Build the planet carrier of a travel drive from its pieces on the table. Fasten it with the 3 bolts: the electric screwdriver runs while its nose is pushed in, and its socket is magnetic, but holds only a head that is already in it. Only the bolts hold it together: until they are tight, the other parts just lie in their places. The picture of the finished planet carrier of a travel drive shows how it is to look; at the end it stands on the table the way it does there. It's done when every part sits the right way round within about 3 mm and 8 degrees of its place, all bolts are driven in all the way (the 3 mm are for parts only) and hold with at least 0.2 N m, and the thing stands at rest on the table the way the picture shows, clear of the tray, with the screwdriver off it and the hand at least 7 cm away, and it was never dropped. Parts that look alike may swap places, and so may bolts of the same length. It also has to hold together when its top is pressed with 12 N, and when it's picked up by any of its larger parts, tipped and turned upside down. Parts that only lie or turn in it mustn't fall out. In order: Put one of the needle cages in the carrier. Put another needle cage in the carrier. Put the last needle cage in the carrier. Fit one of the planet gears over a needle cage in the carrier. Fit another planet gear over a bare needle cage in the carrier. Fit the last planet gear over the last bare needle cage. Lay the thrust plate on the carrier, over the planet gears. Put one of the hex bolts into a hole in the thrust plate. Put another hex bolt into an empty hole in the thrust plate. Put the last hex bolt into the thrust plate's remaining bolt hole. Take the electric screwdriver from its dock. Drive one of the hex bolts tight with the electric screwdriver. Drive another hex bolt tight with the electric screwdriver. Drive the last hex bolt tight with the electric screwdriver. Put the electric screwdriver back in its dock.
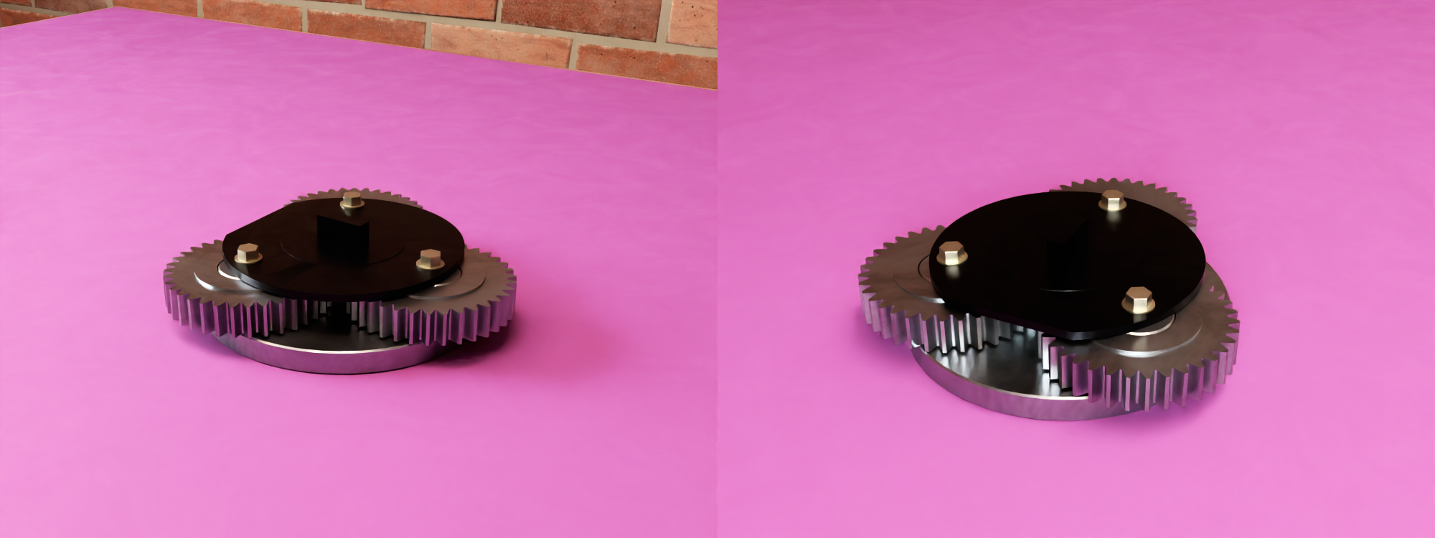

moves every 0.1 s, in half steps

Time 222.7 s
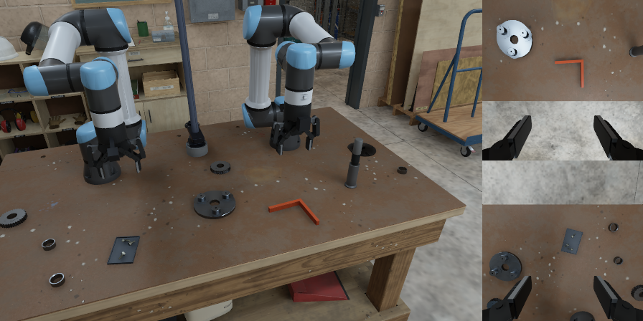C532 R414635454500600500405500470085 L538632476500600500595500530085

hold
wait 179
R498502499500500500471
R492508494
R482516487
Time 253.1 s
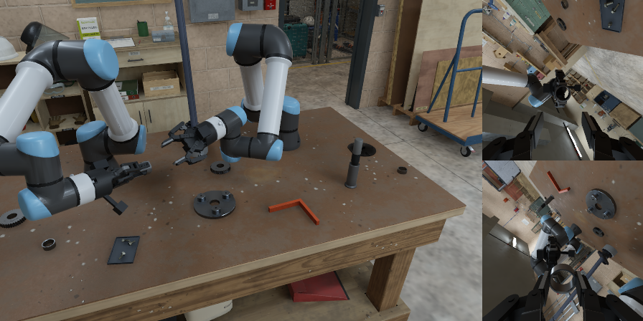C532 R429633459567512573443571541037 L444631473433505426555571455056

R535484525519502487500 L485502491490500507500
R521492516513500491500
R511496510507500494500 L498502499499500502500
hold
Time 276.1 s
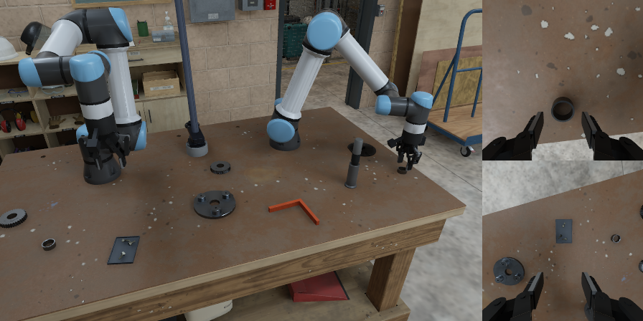C532 R405633462500600500400500496056 L667697557500600500484500599056

L500514500
L500512500
L500510500
L500510500
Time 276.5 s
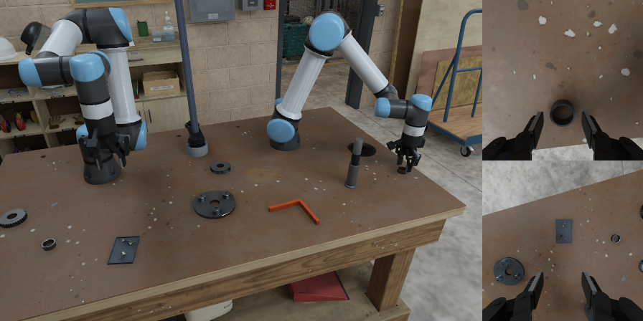C532 R405633462500600500400500496056 L667700557500600500484500599056

L499510502
L499512502
L500512500
L500510500
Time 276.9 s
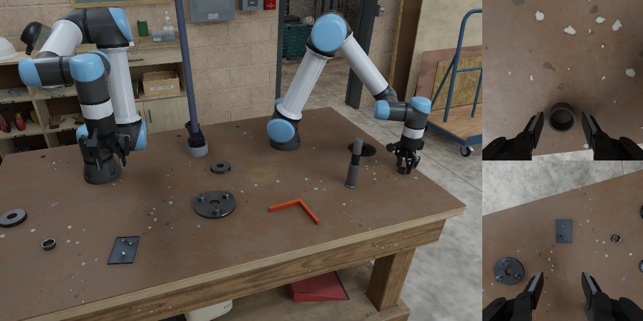C532 R405633462500600500400500496056 L667702557500600500484500599056

hold
L500502500
hold
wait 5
L500496500
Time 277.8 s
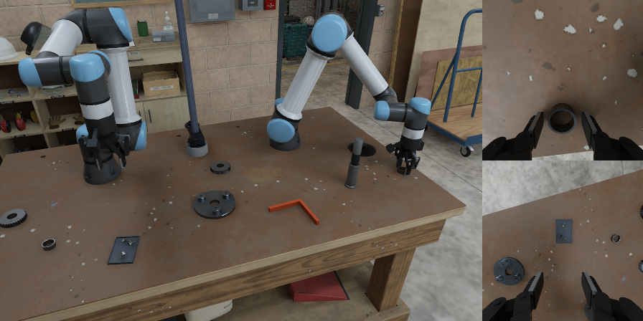C532 R405633462500600500400500496056 L667703557500600500484500599056

L500494500
hold
hold
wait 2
L500500500500500500460
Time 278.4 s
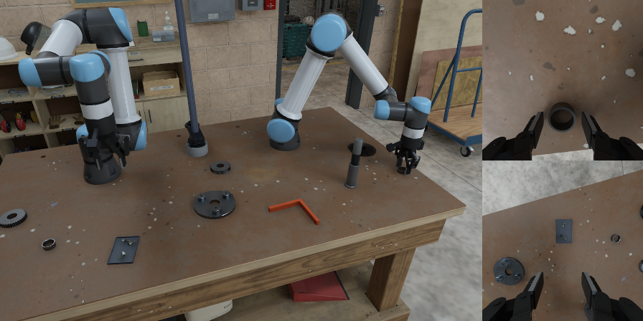C532 R405633462500600500400500496056 L667702557500600500484500599056

L500500500500500500460
L500500500500500500460
L500502500500500500490
L500500500500500500490
L500500500500500500490
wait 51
L500498500
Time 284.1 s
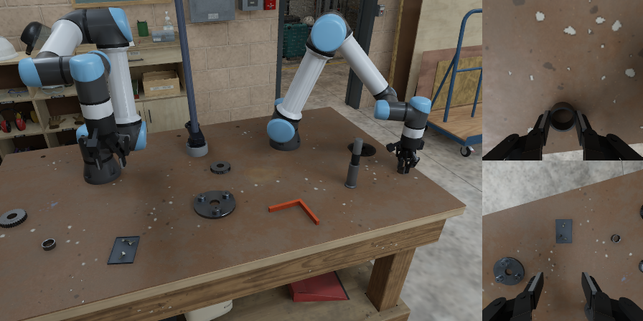C532 R405633462500600500400500496056 L667702557500600500484500599037

L498490499
L498478499
L498464499
L491450500500498500500
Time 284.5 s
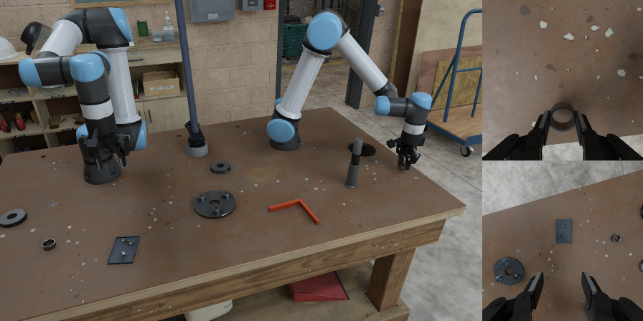C532 R405633462500600500400500496056 L667696557500600500484500599037

L475432502
L454424503499496502500
L434428505499496502500
L418434506499496502500
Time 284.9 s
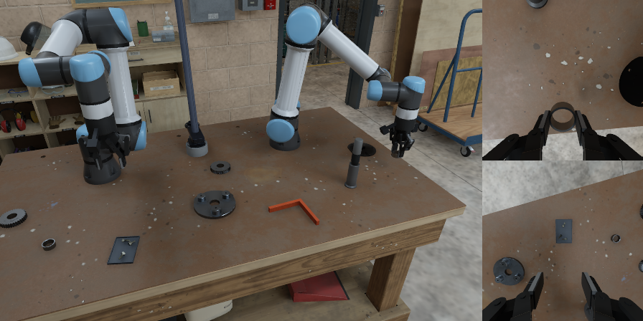C532 R405633462500600500400500496056 L655680558501600499481502598037

L410444509499496502500
L407450510498496504500
L404456508498496504500
L397460503499496502500
